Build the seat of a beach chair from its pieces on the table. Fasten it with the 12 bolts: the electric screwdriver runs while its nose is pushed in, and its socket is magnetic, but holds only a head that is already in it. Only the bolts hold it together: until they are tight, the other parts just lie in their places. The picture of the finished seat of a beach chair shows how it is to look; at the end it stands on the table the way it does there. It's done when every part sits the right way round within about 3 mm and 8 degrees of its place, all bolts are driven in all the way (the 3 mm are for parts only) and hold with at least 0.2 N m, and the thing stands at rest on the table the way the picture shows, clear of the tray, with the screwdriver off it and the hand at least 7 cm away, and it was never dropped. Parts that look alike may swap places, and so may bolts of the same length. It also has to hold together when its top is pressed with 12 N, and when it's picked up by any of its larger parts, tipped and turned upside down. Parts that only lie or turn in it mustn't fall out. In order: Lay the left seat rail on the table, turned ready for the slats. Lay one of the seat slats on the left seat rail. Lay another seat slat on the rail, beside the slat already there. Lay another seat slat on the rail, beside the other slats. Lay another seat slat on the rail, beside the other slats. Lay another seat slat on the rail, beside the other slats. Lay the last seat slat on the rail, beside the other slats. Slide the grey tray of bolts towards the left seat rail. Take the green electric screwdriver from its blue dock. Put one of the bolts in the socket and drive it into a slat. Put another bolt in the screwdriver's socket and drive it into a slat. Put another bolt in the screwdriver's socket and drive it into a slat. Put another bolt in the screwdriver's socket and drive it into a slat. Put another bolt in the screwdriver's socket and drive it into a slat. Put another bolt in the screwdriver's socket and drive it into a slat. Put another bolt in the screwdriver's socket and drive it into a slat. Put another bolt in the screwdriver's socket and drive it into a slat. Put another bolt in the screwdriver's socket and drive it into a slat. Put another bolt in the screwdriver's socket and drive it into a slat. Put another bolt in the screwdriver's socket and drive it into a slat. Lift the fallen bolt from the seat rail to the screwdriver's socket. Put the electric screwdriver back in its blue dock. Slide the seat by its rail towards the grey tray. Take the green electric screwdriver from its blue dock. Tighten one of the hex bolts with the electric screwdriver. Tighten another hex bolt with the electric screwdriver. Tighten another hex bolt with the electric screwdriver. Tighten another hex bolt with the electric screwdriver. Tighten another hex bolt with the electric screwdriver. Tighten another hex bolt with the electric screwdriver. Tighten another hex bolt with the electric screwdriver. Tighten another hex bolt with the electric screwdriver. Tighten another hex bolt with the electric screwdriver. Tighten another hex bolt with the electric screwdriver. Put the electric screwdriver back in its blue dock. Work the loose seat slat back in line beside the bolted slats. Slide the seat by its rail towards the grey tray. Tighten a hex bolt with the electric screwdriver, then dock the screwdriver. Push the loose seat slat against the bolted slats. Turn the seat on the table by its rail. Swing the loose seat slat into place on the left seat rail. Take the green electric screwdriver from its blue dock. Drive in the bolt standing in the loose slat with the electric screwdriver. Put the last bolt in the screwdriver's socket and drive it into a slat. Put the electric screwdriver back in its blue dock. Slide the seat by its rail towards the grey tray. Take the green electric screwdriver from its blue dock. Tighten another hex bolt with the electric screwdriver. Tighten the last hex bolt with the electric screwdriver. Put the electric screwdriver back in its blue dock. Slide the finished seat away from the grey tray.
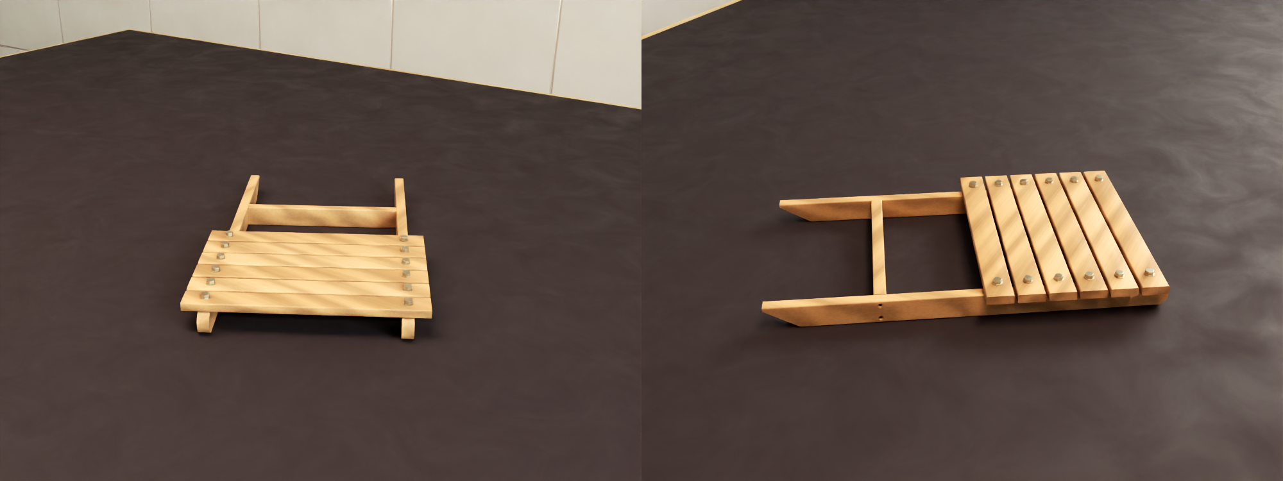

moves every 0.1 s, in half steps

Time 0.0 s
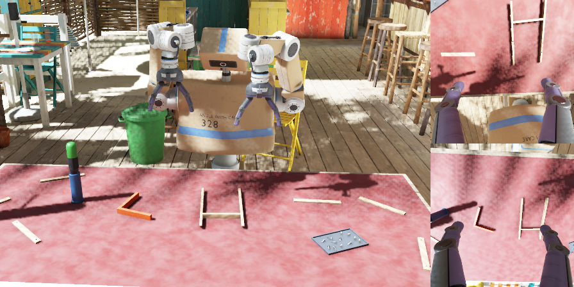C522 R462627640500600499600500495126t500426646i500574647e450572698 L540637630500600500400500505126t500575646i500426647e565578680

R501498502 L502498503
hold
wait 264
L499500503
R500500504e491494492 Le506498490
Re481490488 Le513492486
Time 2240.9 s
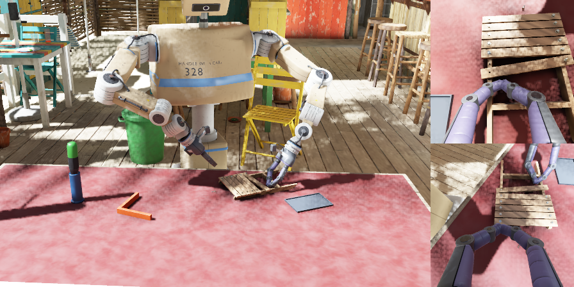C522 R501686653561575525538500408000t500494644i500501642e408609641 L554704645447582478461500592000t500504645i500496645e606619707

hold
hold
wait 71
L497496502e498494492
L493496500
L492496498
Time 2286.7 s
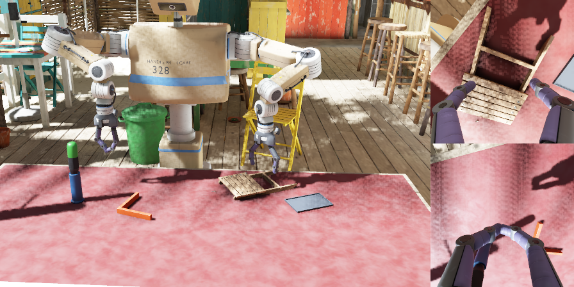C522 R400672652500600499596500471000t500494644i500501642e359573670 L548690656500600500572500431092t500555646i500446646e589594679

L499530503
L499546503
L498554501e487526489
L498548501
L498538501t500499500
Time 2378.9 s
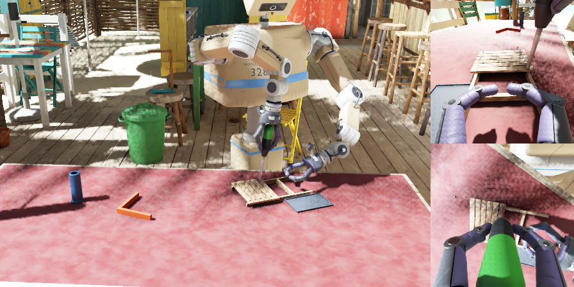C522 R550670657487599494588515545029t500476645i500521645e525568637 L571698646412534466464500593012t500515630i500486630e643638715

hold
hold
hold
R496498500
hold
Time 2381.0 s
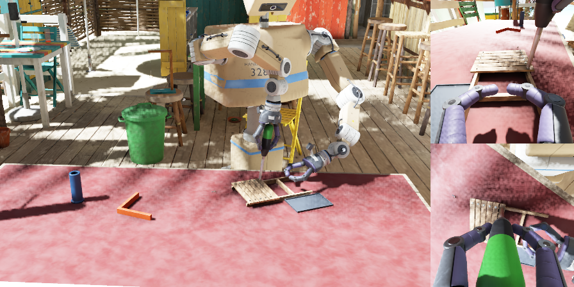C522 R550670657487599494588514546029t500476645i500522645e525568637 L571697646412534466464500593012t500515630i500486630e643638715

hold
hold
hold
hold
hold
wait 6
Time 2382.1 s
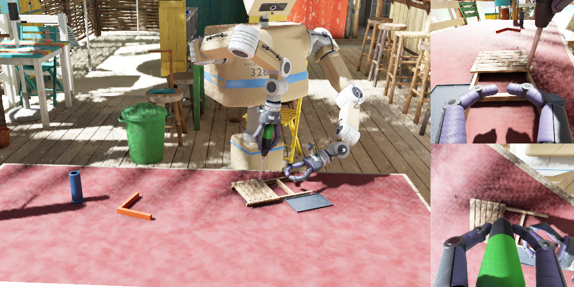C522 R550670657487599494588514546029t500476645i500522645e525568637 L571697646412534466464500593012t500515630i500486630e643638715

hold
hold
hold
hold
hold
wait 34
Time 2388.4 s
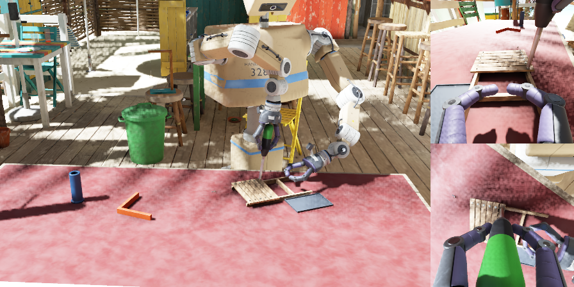C522 R550670657487599494588514545029t500476645i500522645e525568637 L571697646412534466464500593012t500515630i500486630e643638715

hold
hold
hold
hold
hold
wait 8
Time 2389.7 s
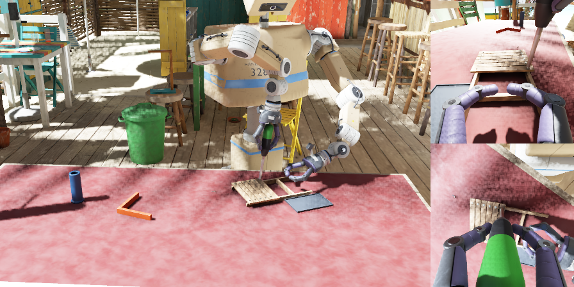C522 R550670657487599494588514545029t500476645i500522645e525568637 L571697646412534466464500593012t500515630i500486630e643638715

hold
hold
hold
hold
hold
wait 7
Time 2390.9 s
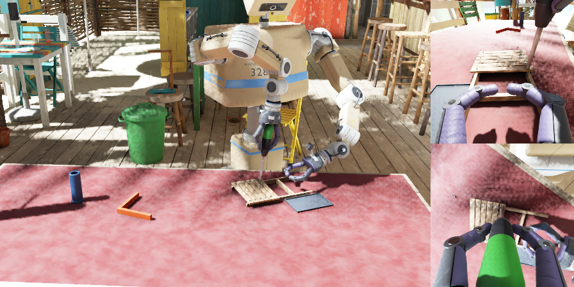C522 R550670657487599494588514545029t500476645i500522645e525568637 L571697646412534466464500593012t500515630i500486630e643638715

hold
hold
hold
hold
hold
hold
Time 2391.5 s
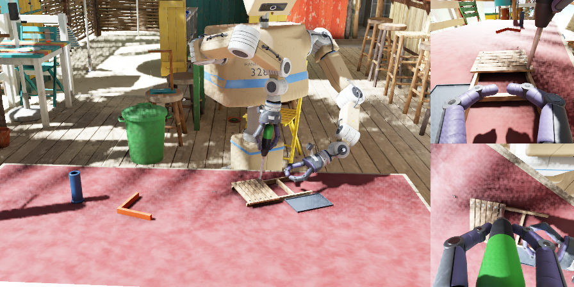C522 R550670657487599494588514545029t500476645i500522645e525568637 L571697646412534466464500593012t500515630i500486630e643638715

hold
hold
hold
hold
hold
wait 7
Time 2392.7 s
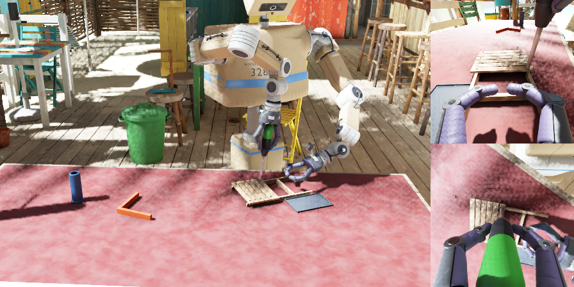C522 R550670657487599494588514545029t500476645i500522645e525568637 L571697646412534466464500593012t500515630i500486630e643638715

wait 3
R498500501
R498502501t500513496i500479493
Rt500501500i500499500
Rt500498500i500502500
Rt500497500i500503500
hold
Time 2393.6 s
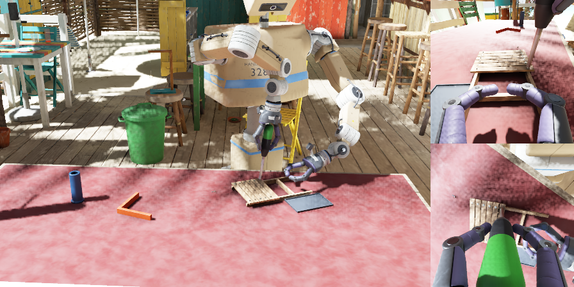C522 R550670657487599494588515545035t500473645i500525646e525568637 L571697646412534466464500593012t500515630i500486630e643638715

hold
Rt500501500
R497500499
R499500498499500498500
hold
hold
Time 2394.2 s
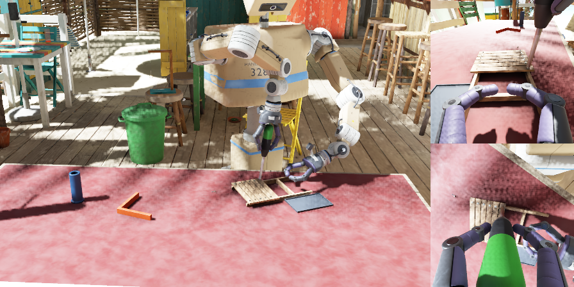C522 R550670656487599493588515545035t500474645i500525646e525568637 L571697646412534466464500593012t500515630i500486630e643638715

hold
hold
hold
hold
hold
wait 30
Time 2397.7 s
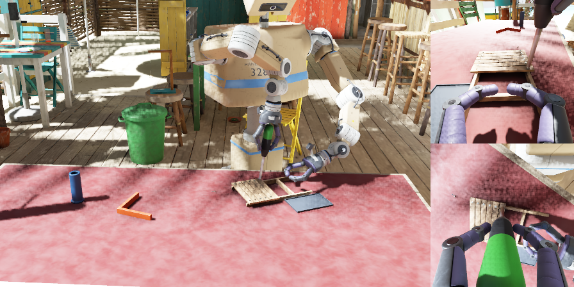C522 R550670656487599493588515545035t500474645i500525646e525568637 L571697646412534466464500593012t500515630i500486630e643638715

hold
hold
hold
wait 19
R498498504
hold
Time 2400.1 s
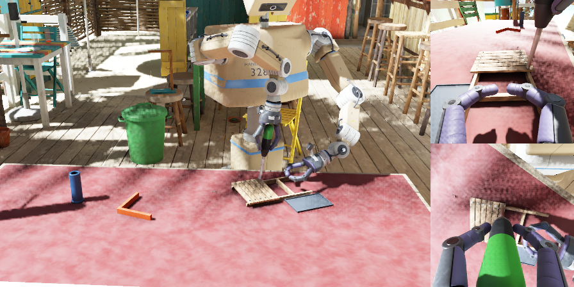C522 R550670657487599493588515545035t500474645i500525646e525568637 L571697645412534466464500593012t500515630i500486630e643638715

R498498504
hold
hold
hold
hold
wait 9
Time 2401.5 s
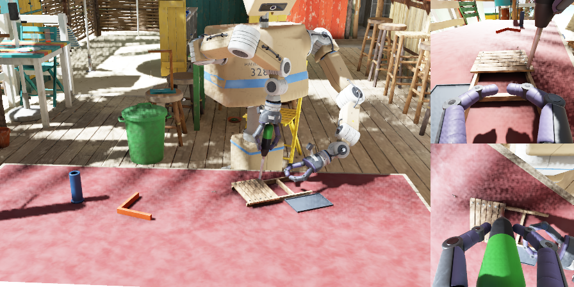C522 R550670657487599493588515545035t500474645i500525646e525568637 L571697646412534466464500593012t500515630i500486630e643638715

hold
hold
hold
hold
hold
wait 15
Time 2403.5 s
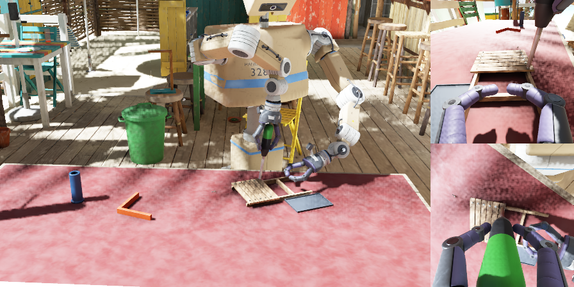C522 R550670657487599493588515545035t500474645i500525646e525568637 L571697646412534466464500593012t500515630i500486630e643638715

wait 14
R498498501
hold
R498498501
hold
hold
hold
hold
hold
hold
hold
hold
hold
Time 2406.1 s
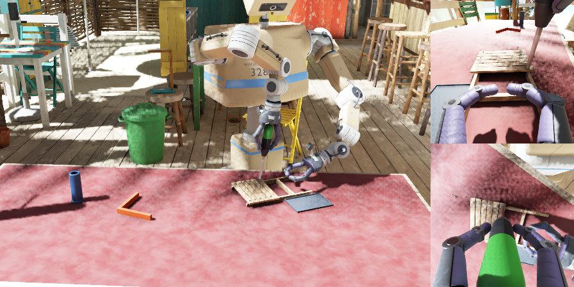C522 R550670657487599493588514545035t500474645i500525646e525567637 L571697645412534466464500593012t500515630i500486630e643638715

hold
hold
hold
hold
hold
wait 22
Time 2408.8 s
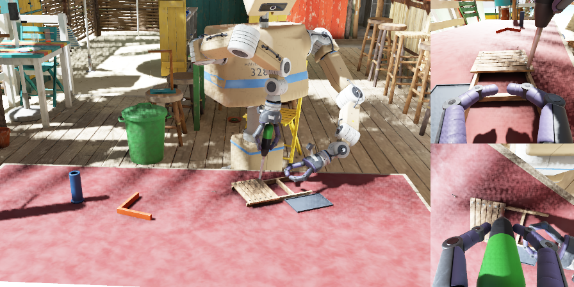C522 R550670657487599493588514545035t500474645i500525646e525567637 L571697645412534466464500593012t500515630i500486630e643638715

hold
hold
hold
hold
hold
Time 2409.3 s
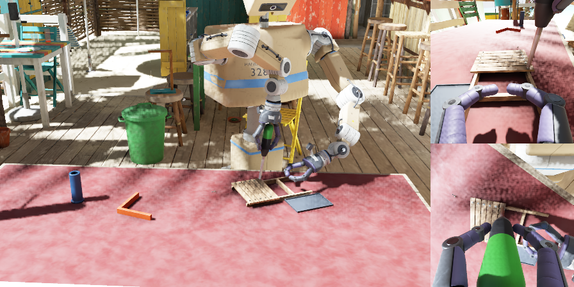C522 R550670657487599493588514545035t500474645i500525646e525567637 L571697645412534466464500593012t500515630i500486630e643638715

hold
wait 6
Rt500504501i500496501
hold
Rt500499500
Rt500507497i500488496
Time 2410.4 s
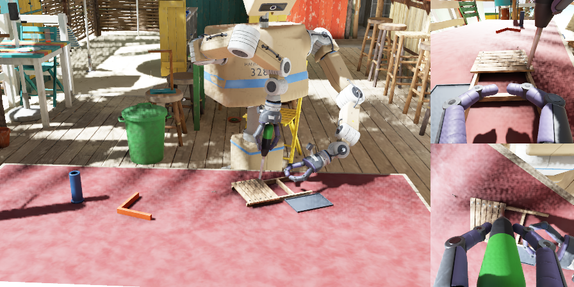C522 R550670657487599493588514545033t500474646i500524647e525567637 L571697646412534466464500593012t500515630i500486630e643638715

Rt500518493i500474489
Rt500528488i500462480
hold
R498498501t500528488i500461480
hold
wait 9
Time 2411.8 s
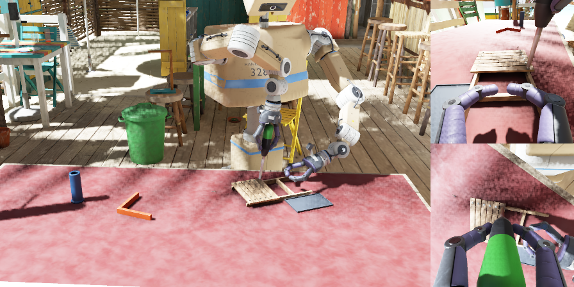C522 R550670657487599494588515545029t500477645i500522646e525567637 L571697645412534466464500593012t500515630i500486630e643638715

Rt500527488
hold
Ri500461479
hold
hold
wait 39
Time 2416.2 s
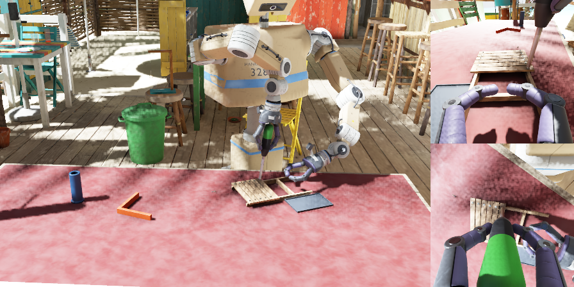C522 R550670657487599494588515545029t500477645i500522646e525567637 L571697645412534466464500593012t500515630i500486630e643638715

hold
hold
hold
hold
hold
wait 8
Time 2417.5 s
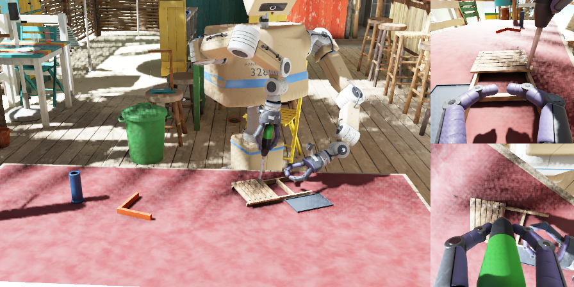C522 R550670657487599494588515545029t500477645i500522646e525567637 L571697645412534466464500593012t500515630i500486630e643638715

hold
hold
Rt500527489
hold
hold
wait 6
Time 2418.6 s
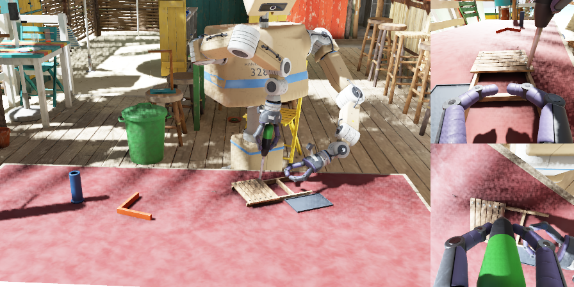C522 R550670656487599494588515545029t500477645i500522646e525567637 L571697645412534466464500593012t500515630i500486630e643638715

hold
hold
hold
hold
hold
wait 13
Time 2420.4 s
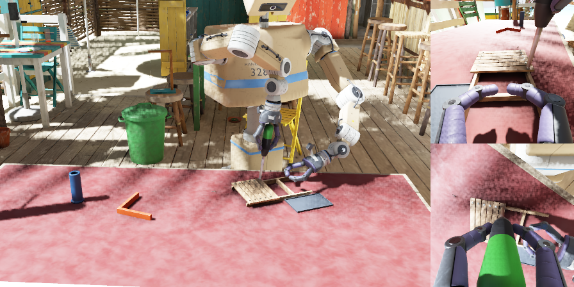C522 R550670656487599494588515545029t500477645i500522646e525567637 L571697645412534466464500593012t500515630i500486630e643638715

hold
hold
hold
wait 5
R498502501
R498504501
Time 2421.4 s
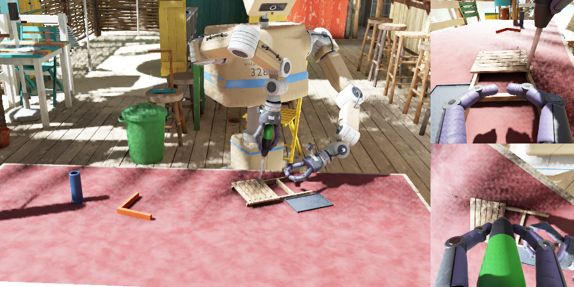C522 R550670656487599494588515545029t500477645i500522646e525568637 L571697646412534466464500593012t500515630i500486630e643638715

R497504502
R497504502
hold
hold
hold
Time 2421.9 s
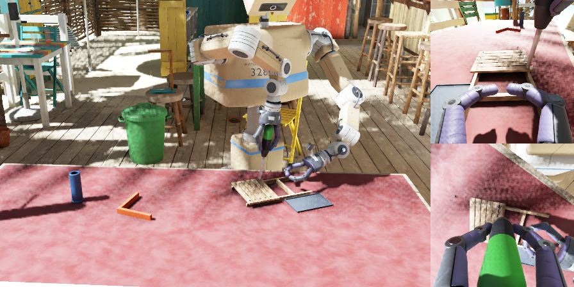C522 R550671657487599493588515546029t500477645i500522646e525568637 L571697646412534466464500593012t500515630i500486630e643638715

hold
hold
R498502501
R498500501
R498498504
R498496504
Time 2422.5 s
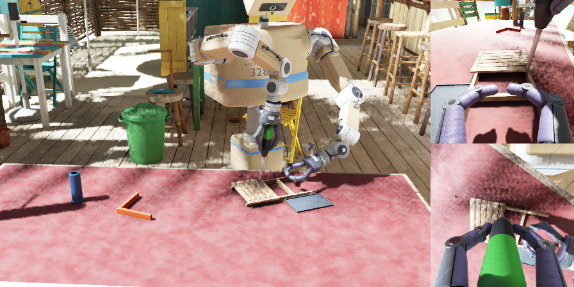C522 R550670657487599493588515545029t500477645i500522646e525568637 L571698645412534466464500593012t500515630i500486630e643638715

R498496501
hold
hold
hold
hold
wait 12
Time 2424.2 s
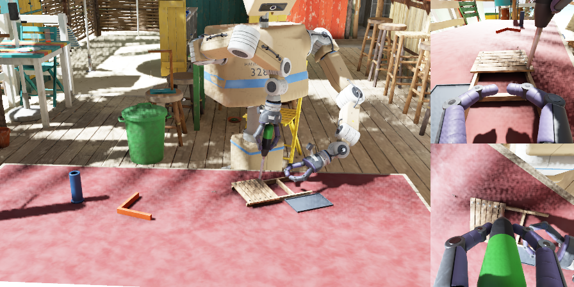C522 R550670656487599494588515545029t500477645i500522646e525568637 L571697645412534466464500593012t500515630i500486630e643638715

hold
hold
hold
hold
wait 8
Rt500526489
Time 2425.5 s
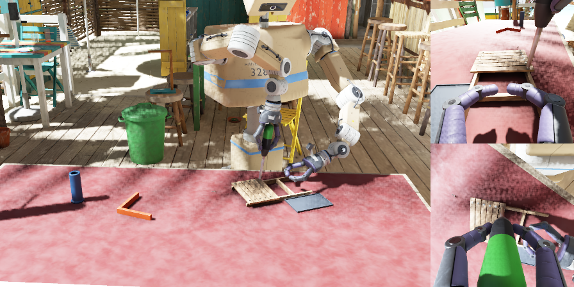C522 R550670656487599494588515545029t500477645i500522646e525568637 L571697645412534466464500593012t500515630i500486630e643638715

hold
hold
hold
hold
hold
hold
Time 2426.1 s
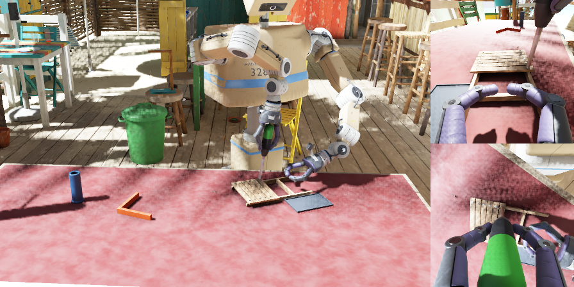C522 R550670656487599494588515545029t500477645i500522646e525568637 L571697646412534466464500593012t500515630i500486630e643638715

hold
hold
hold
hold
hold
